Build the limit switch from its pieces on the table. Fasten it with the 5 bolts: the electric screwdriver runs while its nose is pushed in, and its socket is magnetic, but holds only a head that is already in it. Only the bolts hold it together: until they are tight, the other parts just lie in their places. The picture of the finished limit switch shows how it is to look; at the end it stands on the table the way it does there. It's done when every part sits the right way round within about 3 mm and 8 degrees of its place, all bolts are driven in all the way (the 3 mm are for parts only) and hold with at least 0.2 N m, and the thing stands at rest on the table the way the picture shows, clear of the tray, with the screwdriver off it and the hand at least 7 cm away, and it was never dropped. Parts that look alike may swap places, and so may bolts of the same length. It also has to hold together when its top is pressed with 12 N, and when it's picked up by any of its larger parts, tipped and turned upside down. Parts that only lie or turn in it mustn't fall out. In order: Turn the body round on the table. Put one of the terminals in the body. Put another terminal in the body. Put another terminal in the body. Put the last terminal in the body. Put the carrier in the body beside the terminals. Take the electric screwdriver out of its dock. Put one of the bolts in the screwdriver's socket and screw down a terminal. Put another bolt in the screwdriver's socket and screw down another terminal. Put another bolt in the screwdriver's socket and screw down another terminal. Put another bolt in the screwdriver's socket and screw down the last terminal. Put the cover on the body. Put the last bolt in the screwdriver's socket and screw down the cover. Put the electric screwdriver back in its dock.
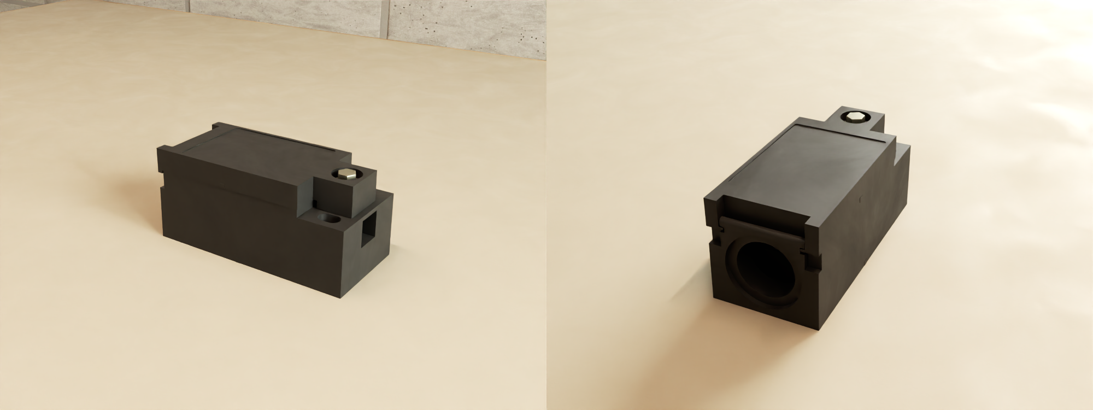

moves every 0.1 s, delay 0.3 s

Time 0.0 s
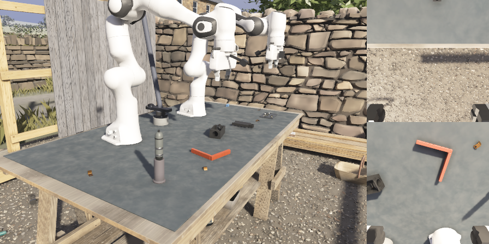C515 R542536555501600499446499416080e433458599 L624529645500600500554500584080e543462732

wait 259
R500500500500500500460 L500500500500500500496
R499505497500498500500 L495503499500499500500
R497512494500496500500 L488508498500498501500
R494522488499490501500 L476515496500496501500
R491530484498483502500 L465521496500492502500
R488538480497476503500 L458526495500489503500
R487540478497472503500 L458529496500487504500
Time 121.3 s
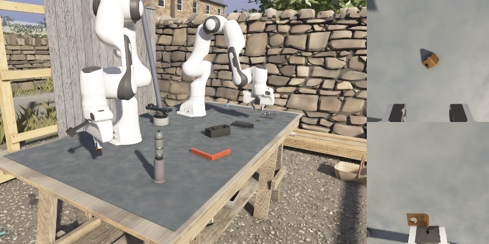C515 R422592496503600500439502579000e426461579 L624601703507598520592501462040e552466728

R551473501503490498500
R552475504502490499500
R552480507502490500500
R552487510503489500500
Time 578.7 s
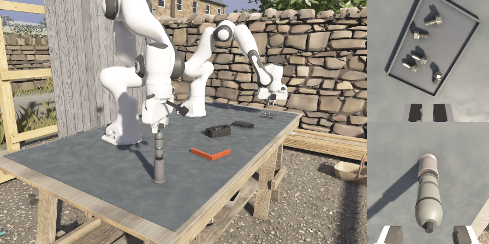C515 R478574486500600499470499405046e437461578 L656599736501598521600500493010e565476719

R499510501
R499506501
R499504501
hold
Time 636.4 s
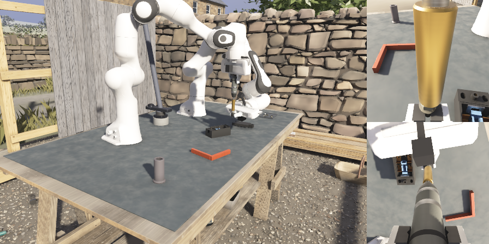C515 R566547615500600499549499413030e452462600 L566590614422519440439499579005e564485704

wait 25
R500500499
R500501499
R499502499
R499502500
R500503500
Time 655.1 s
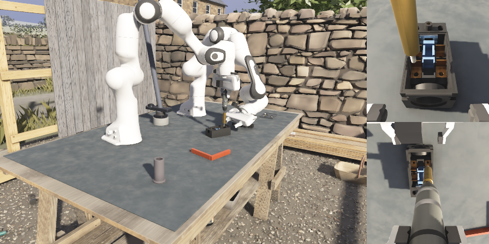C515 R557567627502600499548498413030e453462602 L567610636422544455451501587076e563485704

L491505495
L494504497
hold
L499501499
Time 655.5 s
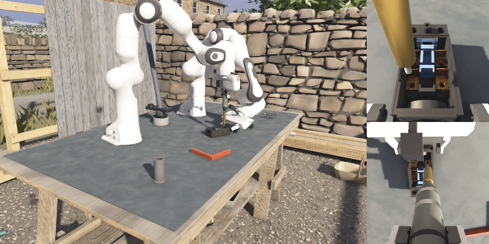C515 R557567627502600499548498413030e453462602 L561614634422543456451500587076e563487701

hold
L500500500500500500460
L500500500500500500460
L500500500500500500460
L500500500500500500460
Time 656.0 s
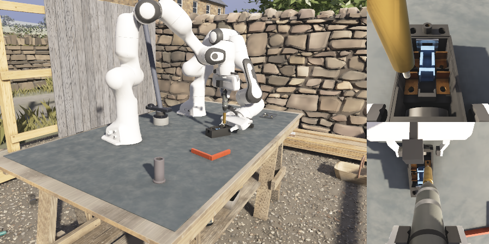C515 R557567627502600499548498413030e453462602 L560615633422544456451500587076e563488700

L500500500500500500490
L500500500500500500490
L500500500500500500490
hold
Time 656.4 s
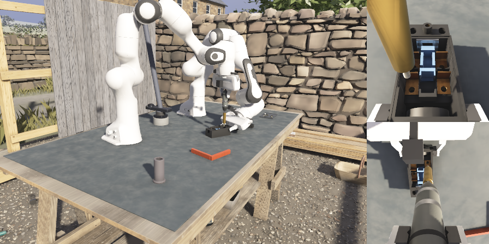C515 R557567627502600499548498413030e453462602 L560615633422544456451500587061e563488700

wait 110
R500500501
R500502502
R500506503499500501500
R500511502
R500513501
R500513499
R501510499
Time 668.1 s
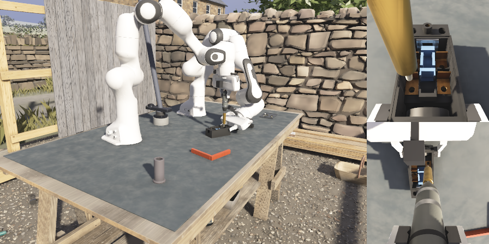C515 R557569628501600499548498413030e454463601 L560615633422543456451500587061e563488700

R501506499
R500502500
R500500500
hold
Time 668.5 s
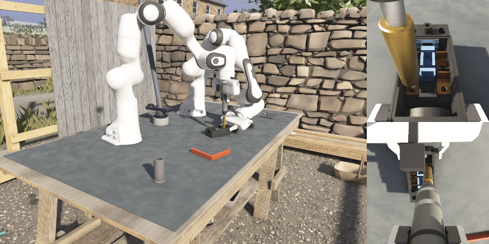C515 R557574628501600498548498413030e458464600 L560615633422543456451500587061e563488700

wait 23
R501499499
R501499499501500500500
R501499499
hold
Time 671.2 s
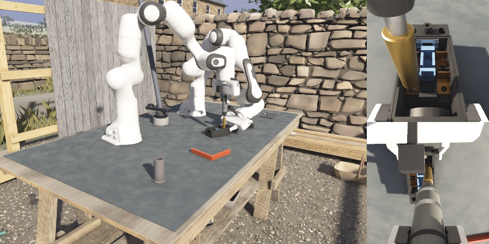C515 R557575627501600498548498413030e458464600 L560615633422543455451500587061e563488700

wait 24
R499499499
R498499498500500499500
hold
hold
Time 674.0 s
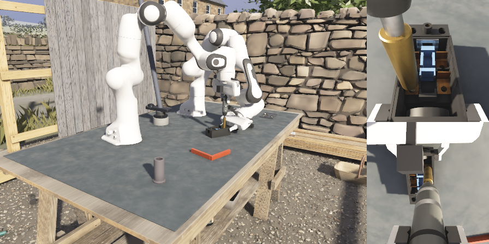C515 R557575627501600499548499413030e458464600 L560615633422543455450500587061e563488700

hold
hold
hold
hold
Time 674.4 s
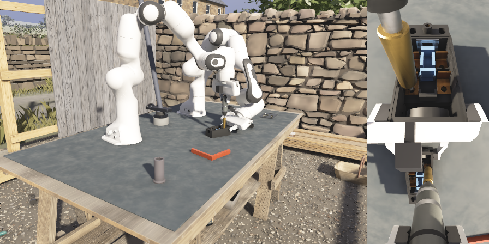C515 R557575627501600499548499413030e458464600 L560615633422543455450500587061e563488700

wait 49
R500499501
hold
R500500501
hold
hold
hold
hold
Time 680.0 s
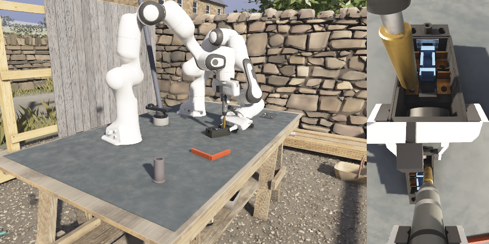C515 R557575627501600499548498413030e458464600 L560615633422543455451500587061e563488700

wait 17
R500500500
R500501500
hold
hold
R501500500
hold
R500499499
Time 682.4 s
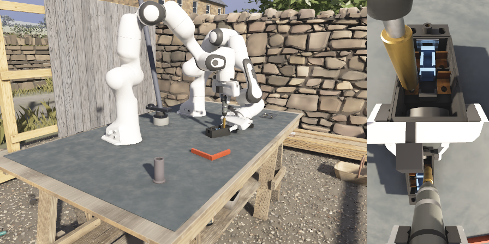C515 R557575627501600499548499413030e458464600 L560615633422543456451500587061e563488700

hold
hold
hold
hold
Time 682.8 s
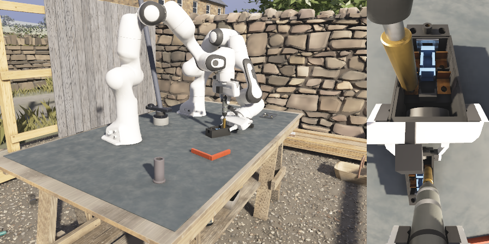C515 R557575627501600499548499413030e458464600 L560615633422543456451500587061e563488700

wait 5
R500500500
R500502500
R500505500
R500505500
R500506500
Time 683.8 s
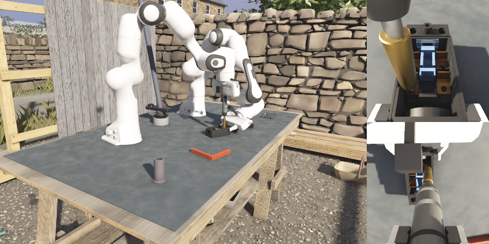C515 R557575627502600499548498413030e458464600 L560615633422543456451500587061e563488700

R499505500
R500504500
R501501500
R500503500
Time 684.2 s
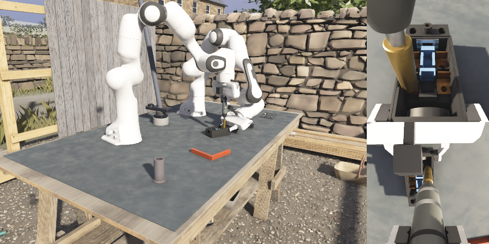C515 R557577627501600499548499413030e459465600 L560615633422543455451500587061e563488700

R500504500
R500505500
hold
R500504500
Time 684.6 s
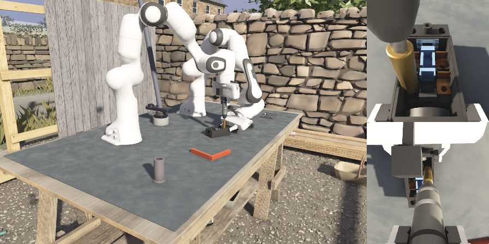C515 R557578627501600499548499413030e460465599 L560615633422543455451500587061e563488700

R499505500
R499506500
hold
hold
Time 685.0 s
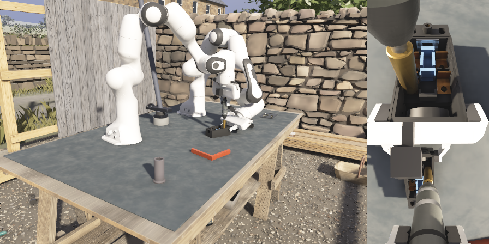C515 R557579627501600499548498413030e461465599 L560615633422543455450500587061e563488700

R500505500
R499506500
hold
hold
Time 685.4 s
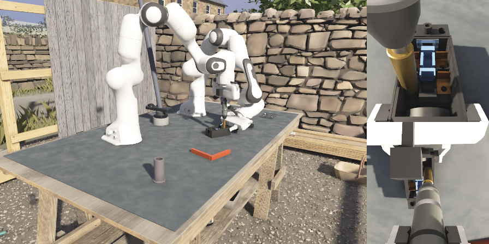C515 R557579627501600499548498413030e461465599 L560615633422543455450500587061e563488700

hold
R500506499
hold
R499506500
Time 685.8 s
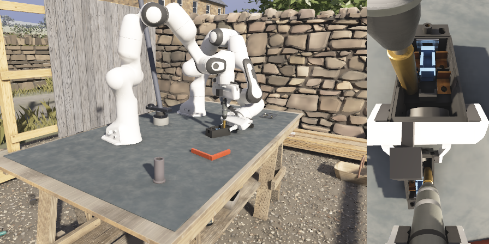C515 R557580627501600499549498413030e461465599 L560615633422543455450500587061e563488700

hold
hold
hold
R499506500
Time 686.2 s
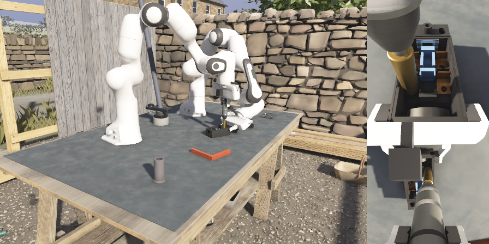C515 R557580627501600499548498413030e461466599 L560615633422543455450500587061e563488700

R499506500
R499507500
hold
R499506500
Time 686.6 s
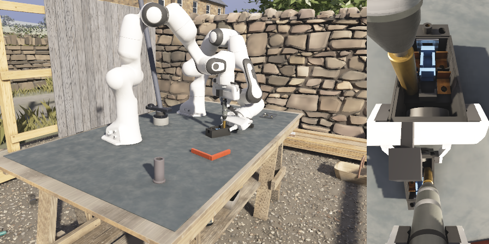C515 R557580627501600499548498413030e461466599 L560615633422543455450500587061e563488700

hold
hold
R499506500
hold
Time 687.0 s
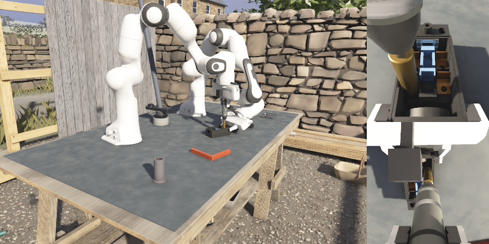C515 R557580627501600499548498413030e462466599 L560615633422543455450500587061e563488700

hold
hold
hold
hold
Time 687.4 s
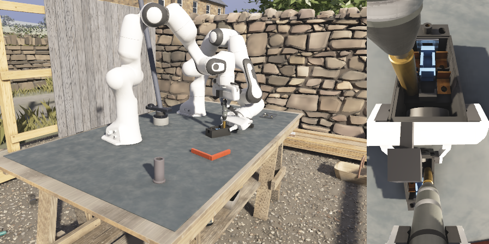C515 R557581627501600499548498413030e462466599 L560615633422544455450500587061e563488700

hold
hold
hold
hold
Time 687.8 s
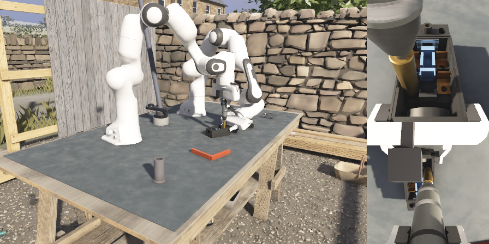C515 R557581627501600499549499413030e462466599 L560615633422544456451500587061e563488700

hold
R499506500
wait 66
R500503500
R500497500500500500500 L499499501
R500491500
R500486500
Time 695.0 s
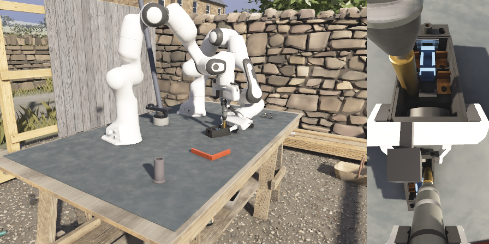C515 R557581627501600499548498413030e462466599 L560615633422544455450500587061e563488700

R500478500
R500471500
R500468500
R500466500 L500500500500500500516
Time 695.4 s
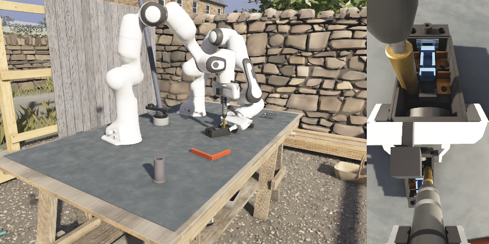C515 R557575627501600499548499413030e458464600 L560614634422544456451500587061e562487700

R500466501
R500468501
R500475500
R500483499
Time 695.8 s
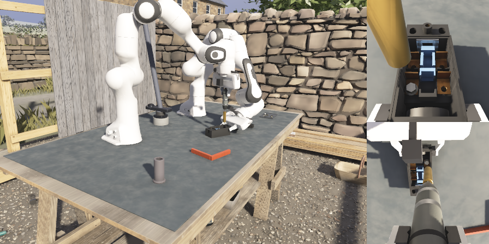C515 R557564627502600499548498412030e453462602 L560614634422544456451500587066e562487700

R500491499 L503497502
L507494504
L514489507
L519485510
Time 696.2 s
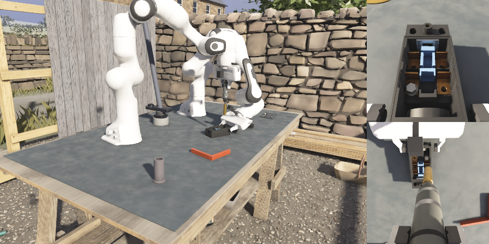C515 R557555627501600499548498413030e447461604 L560614634422544456451500587077e562487700

L525481516
L528481522
L531483529500500499500
L533487534500501497500
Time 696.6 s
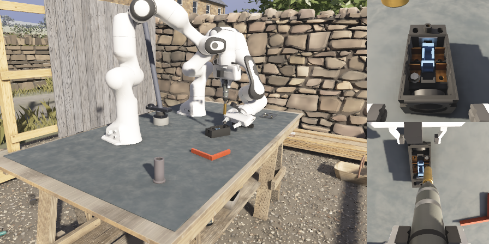C515 R557554627501600499548498412030e447461604 L566609637422544456451500587077e563485703

L534492538500502494500
L534496540500503491500
L534500542501504487500
L536503542501505485460e497492511
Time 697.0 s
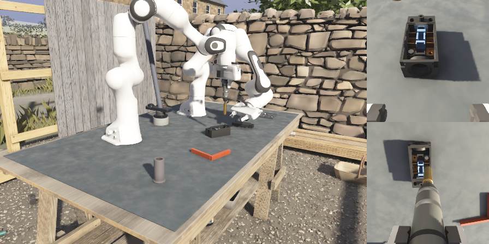C515 R557554627501600499548498412030e447461604 L581603652424548456451502587077e564479712

L535504541501506484460
L534503540502506484460
L533502541502506484460
L532503543502507484460
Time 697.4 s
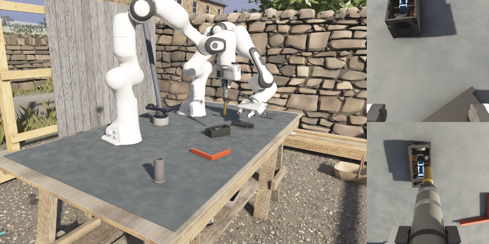C515 R557554627501600499548498412030e447461604 L595603669432562461458511590065e564476718

L533503544503507484473
L534503543503507484500
L533504544503507484500
L532506545504508484500
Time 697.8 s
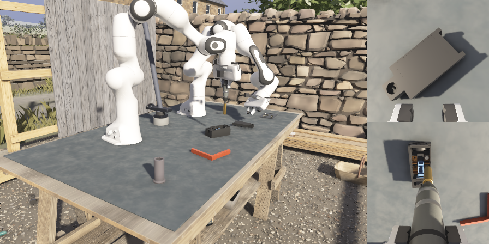C515 R557554627501600499548498412030e447461604 L607604684442575467468516593020e563473722

L532506545504508484500
L532505544504508485500
L532504544505508485500
L532504543505508485500
